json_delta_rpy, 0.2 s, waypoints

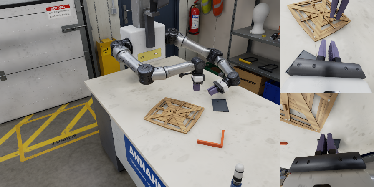R 530 81 135, 0 0 -100, -88 48 0, 6. L 571 172 96, -27 -88 -39, -96 29 0, 12. Base. Camera 1524 -851 896, -77 40 -51, 49 87 -6

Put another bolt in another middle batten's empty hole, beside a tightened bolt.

{"right": {"position": {"x": -64.5, "y": -67.5, "z": -62.3}, "rotation": {"roll": -0.2, "pitch": 0.5, "yaw": -9.0}, "grip": 0.00}, "left": {"position": {"x": 20.2, "y": 48.5, "z": -8.6}, "rotation": {"roll": 24.9, "pitch": -20.6, "yaw": -12.2}, "grip": 0.23}}
